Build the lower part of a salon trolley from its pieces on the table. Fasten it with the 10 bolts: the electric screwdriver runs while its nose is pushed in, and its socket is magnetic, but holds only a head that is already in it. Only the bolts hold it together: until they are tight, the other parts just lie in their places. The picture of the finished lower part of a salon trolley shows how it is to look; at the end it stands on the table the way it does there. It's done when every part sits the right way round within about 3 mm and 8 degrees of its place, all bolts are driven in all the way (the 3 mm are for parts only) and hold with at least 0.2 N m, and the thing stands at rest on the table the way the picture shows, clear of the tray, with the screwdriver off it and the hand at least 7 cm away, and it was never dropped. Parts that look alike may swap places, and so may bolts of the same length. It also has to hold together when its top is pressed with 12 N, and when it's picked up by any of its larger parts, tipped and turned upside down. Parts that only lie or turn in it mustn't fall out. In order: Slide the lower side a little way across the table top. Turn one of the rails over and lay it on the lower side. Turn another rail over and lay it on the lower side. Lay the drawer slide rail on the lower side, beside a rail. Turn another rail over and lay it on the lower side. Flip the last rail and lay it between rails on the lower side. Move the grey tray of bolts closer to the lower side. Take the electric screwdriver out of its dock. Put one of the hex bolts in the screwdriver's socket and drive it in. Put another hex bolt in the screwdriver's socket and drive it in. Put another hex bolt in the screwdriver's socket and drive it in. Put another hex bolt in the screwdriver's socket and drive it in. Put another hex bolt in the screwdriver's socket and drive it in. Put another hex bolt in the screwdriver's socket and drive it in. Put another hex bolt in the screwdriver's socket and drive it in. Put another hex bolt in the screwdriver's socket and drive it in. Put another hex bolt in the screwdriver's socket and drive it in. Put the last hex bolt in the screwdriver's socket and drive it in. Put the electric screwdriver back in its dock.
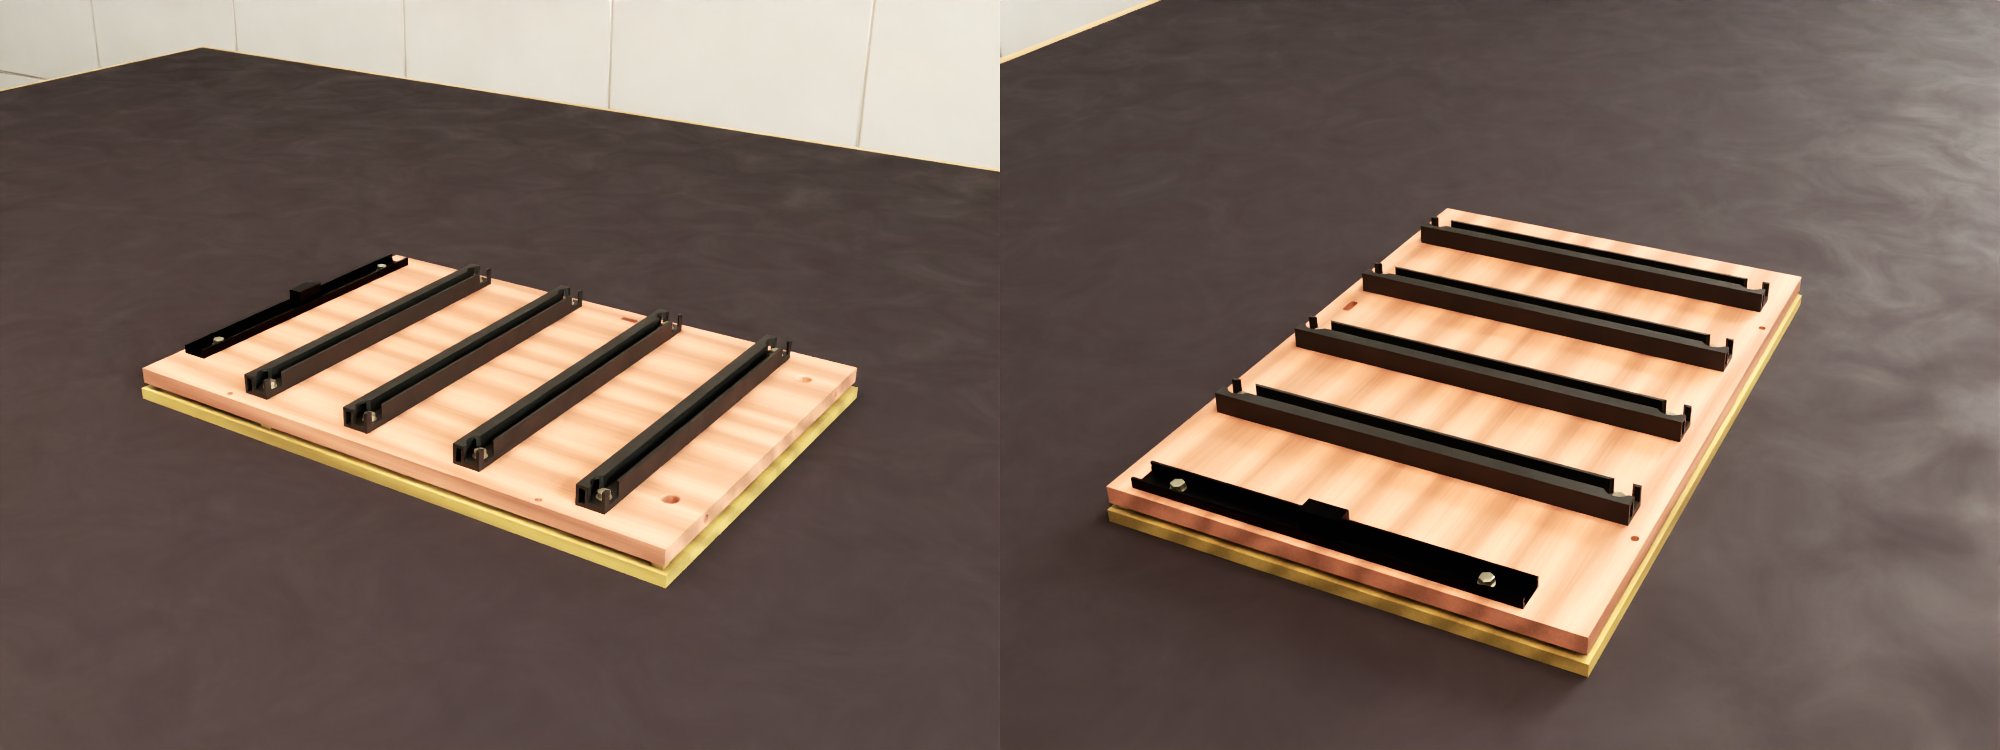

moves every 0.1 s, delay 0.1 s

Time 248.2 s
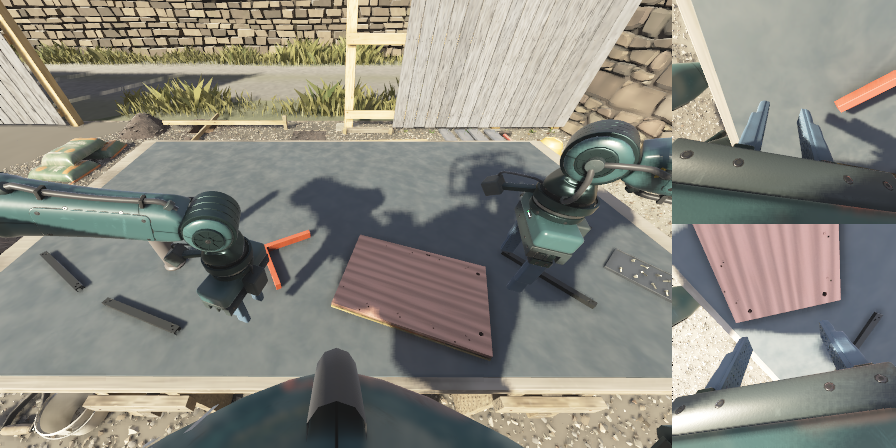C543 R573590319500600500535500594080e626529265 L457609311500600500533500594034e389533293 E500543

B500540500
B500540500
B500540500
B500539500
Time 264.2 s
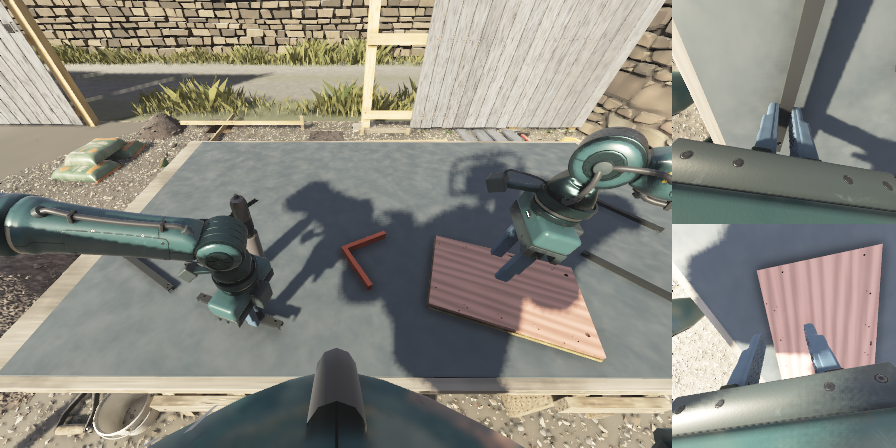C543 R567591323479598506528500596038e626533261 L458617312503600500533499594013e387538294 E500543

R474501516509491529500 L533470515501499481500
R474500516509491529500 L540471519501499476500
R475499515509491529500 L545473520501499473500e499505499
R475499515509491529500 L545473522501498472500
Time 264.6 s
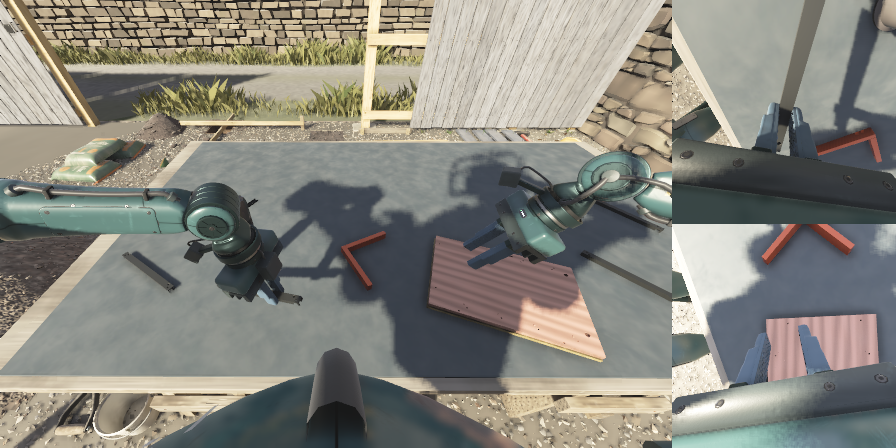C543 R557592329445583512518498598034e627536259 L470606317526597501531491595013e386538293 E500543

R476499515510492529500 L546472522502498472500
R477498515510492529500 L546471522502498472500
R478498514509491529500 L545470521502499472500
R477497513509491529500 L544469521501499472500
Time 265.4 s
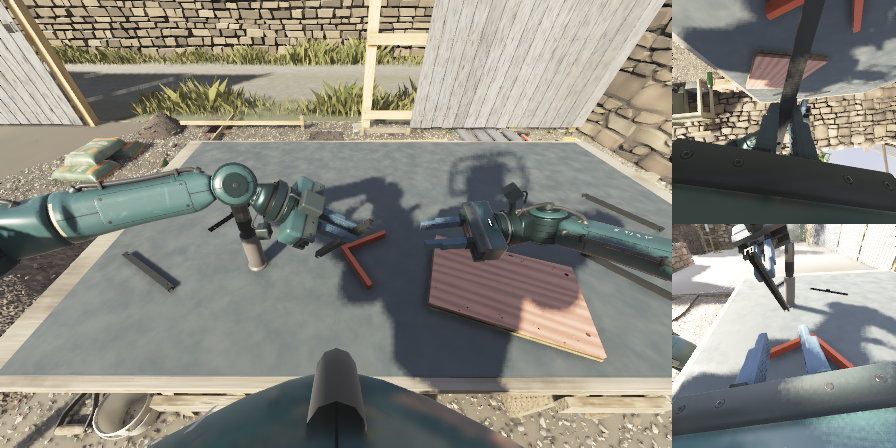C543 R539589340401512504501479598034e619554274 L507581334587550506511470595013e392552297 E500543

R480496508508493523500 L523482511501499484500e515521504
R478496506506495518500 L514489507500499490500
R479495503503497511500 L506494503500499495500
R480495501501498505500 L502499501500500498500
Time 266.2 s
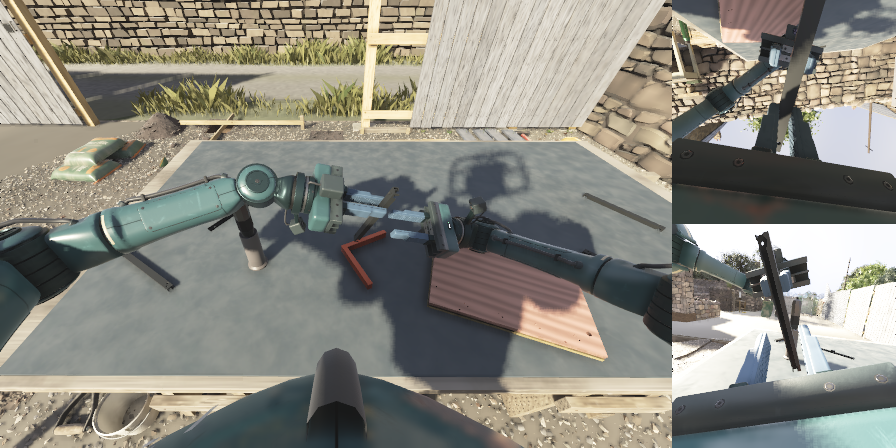C543 R524586344404474492501468595034e604569286 L518572340596526508501467595013e399562299 E500543

hold
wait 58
R499500500
R497500500
R495499499
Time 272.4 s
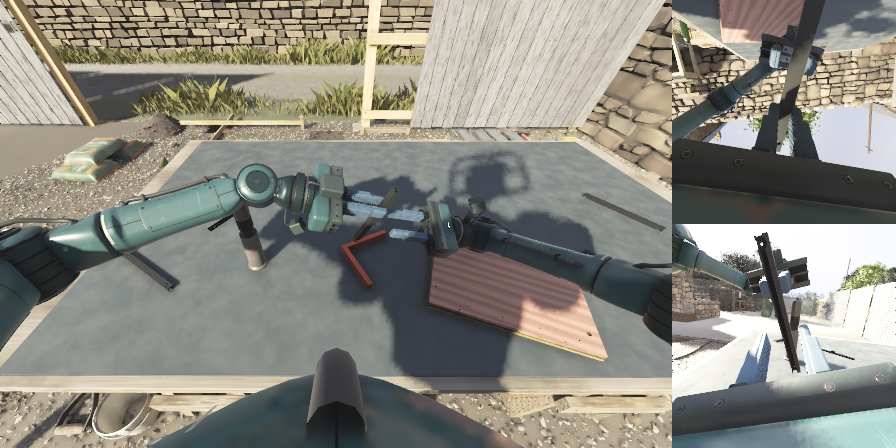C543 R523586344404474492501468595034e604569286 L518572340596526508501467595013e399562299 E500543

R490497499
R486496499
R483496499e497497504
R484496499
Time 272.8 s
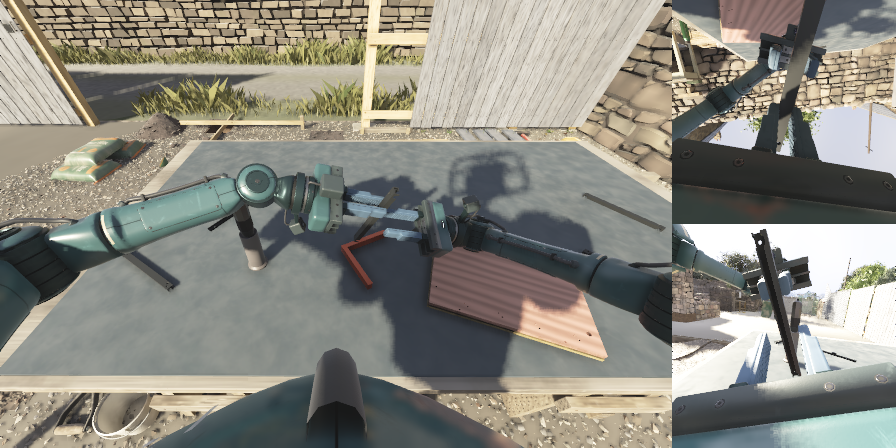C543 R520585344404474492500468595034e603569287 L518572340596526508501467595013e399562299 E500543

R486496499
R490497499
R494498499
hold
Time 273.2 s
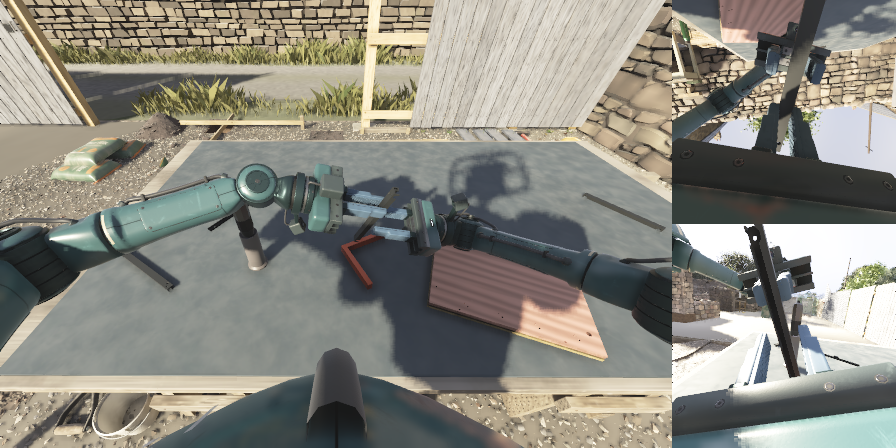C543 R514583343404474492500468595034e602569288 L518572340596526508501467595013e399562299 E500543

R499500500
R500500500500500499466
hold
hold
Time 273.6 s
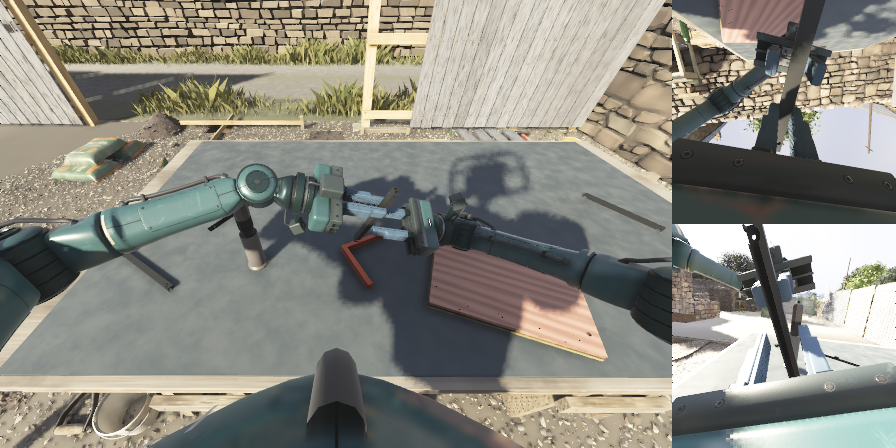C543 R513583343404475492500468595032e602569288 L518572340596526508501468595013e399562299 E500543

hold
hold
hold
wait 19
L500499500500500500521
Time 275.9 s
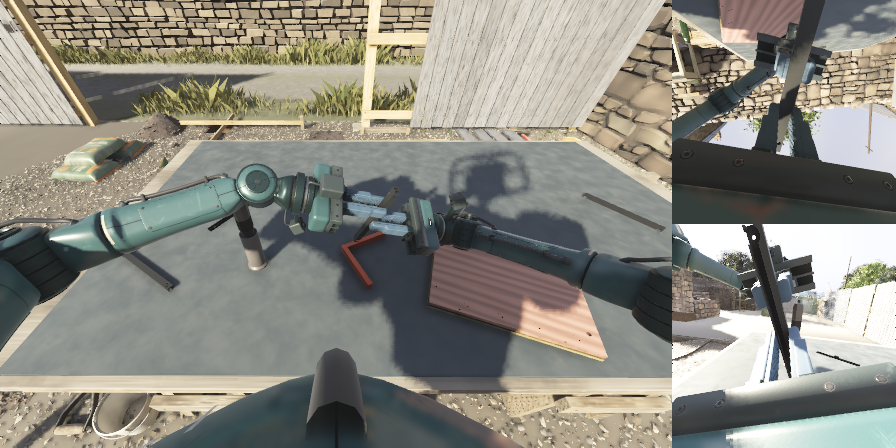C543 R513583343404475492500468595013e602569288 L518572340596526508501468595013e399562299 E500543

hold
hold
hold
hold
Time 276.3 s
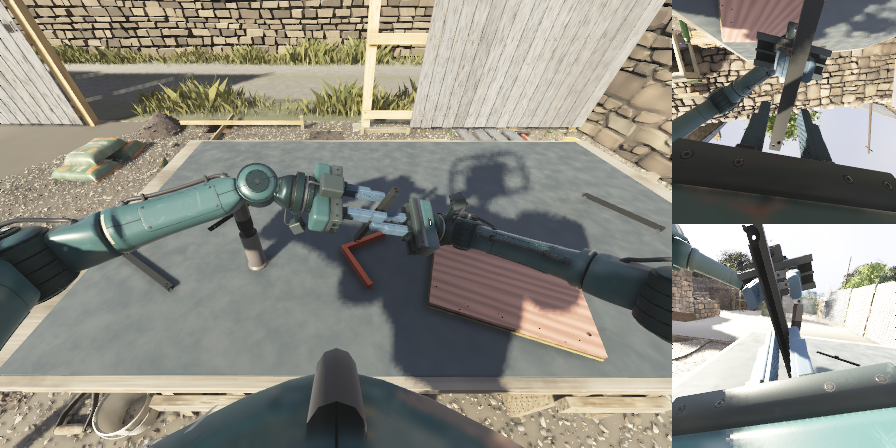C543 R513583343404475492500468595013e602569288 L518572340596526508501468595034e399562299 E500543

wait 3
L499500499
L495499499
L488497499
R502501500501499498500 L479496498500500501500
R505504499503498495500 L471495497500500502500
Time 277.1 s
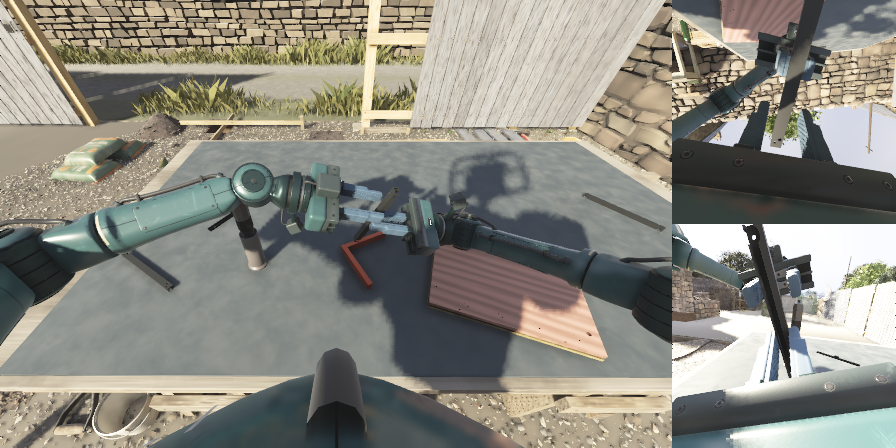C543 R513583343404475491500468595013e602568288 L514571339596526508501468595034e396562297 E500543

R512508498506497489500 L464497495500500505500
R519512497509495483500 L460501493499500510500
R525515496512492477500 L456507491499500516500
R528518495514491474500 L453512490498501520500
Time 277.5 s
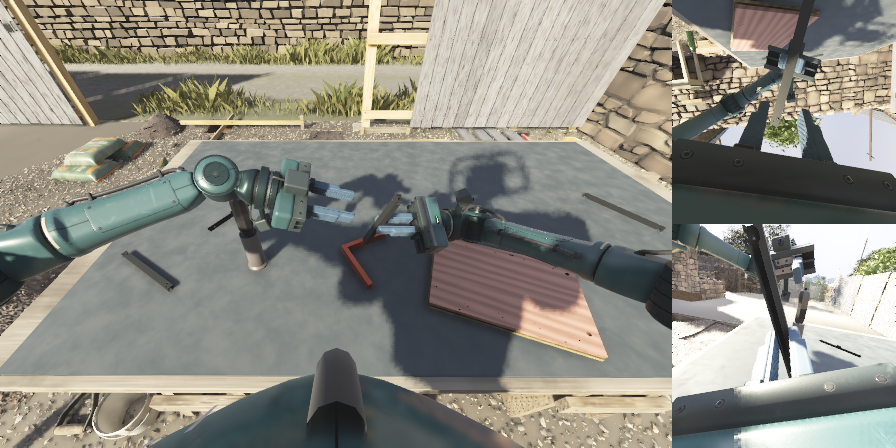C543 R519587342401495484488460591013e605561289 L499571337593536508504468595034e385555289 E500543

R531519496515491473500e509469501 L450514489498501522500e478472482
R532520496514491472500 L449515489498500523500
R533519497514491472500 L449515488498500524500
R534519497514490472500 L447515488498501524500
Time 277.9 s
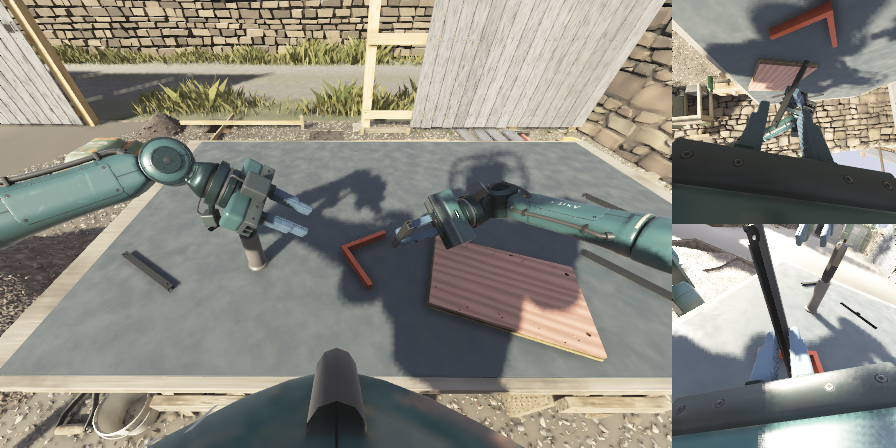C543 R532595341410537475459453578013e609550289 L478577333577563507513474596034e376546281 E500543

R535517498514490472500 L447514488498501524500
R535517498514491472500 L447514488497500524500
R535517499515491472500 L448514488498500524500
R537517499515491472500e505478495 L447514489498500524500e493489487
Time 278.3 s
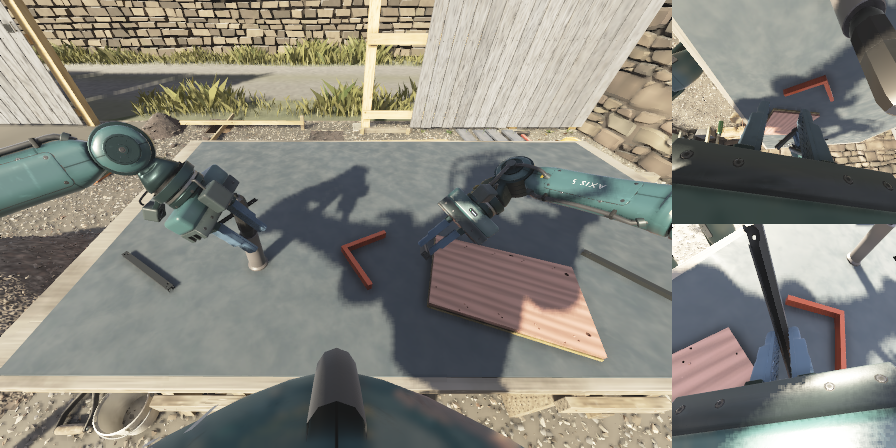C543 R544602340432569475435459564013e611543287 L459582328555583504520481596034e372542276 E500543

R537515500514490472500 L447513489498501524500
R537514500514490472500 L446512489497501524500
R535516501514491474500 L449511489497500523500
R532515501513492476500 L454509490498500521500
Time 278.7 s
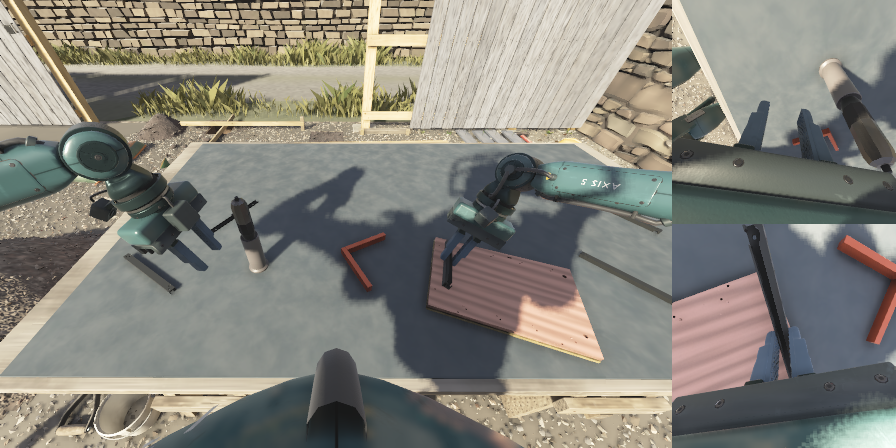C543 R561611339473595488412481544013e614536284 L434589323521598501525493597034e369540269 E500543

R526515500510494480500 L465507492499501516500
R518515500507496486500 L477504495499501511500
R511514501504498492500e498498502 L488502498499500506500
R505511500
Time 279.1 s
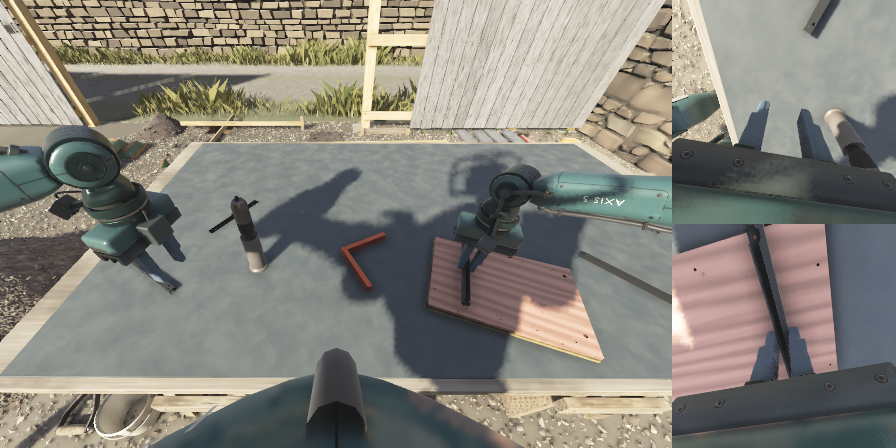C543 R571617340498600499407499536013e614535284 L421592320501600500526500596034e368540267 E500543

R501506500
hold
R500501500 L500500500
hold
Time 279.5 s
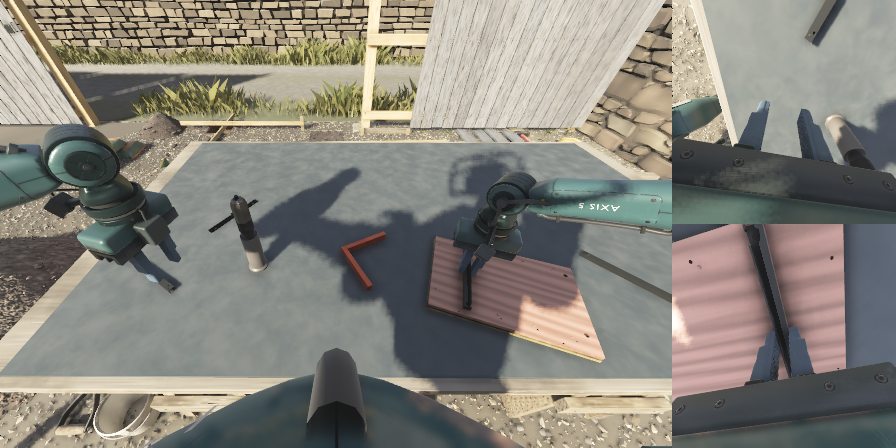C543 R572619340500600500407500535013e613534284 L420591320500600499526501597034e367540267 E500543

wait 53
R500500500500499499500
R501501501500499498500
R501503501500499498500
R501504501
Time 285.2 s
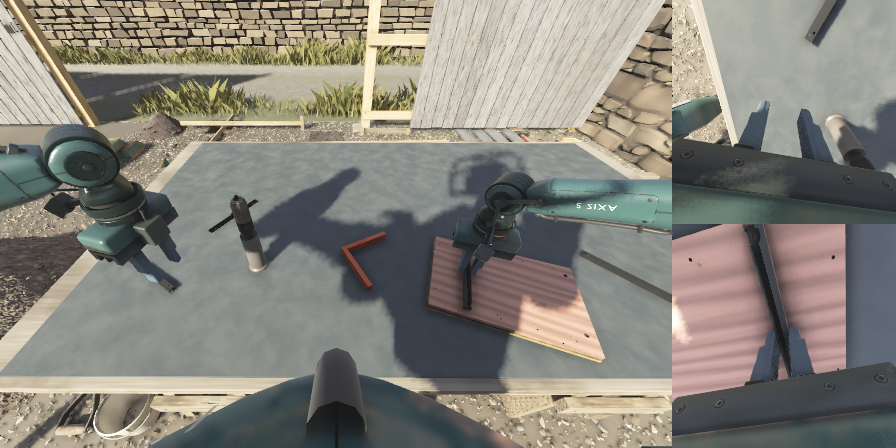C543 R572619340501600500406501535013e613534285 L420591320500600499526501597034e367540267 E500543

R500504500
R500503500
R500503500
R500504501
